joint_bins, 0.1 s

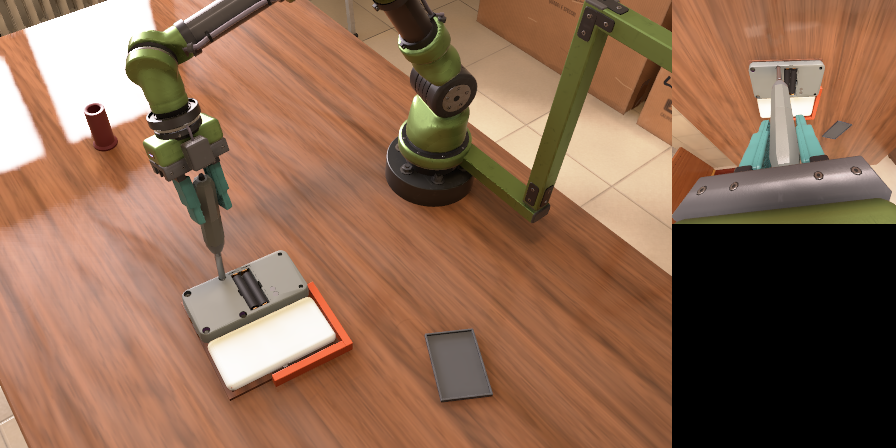R joints 12 25 5 82 -9 92 -133, 452 9 213, -2 35 -94, -100 -5 0, 34. Camera 687 625 912, -39 -52 -76, -80 59 0

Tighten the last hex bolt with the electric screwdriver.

128 128 128 129 129 127 128 64
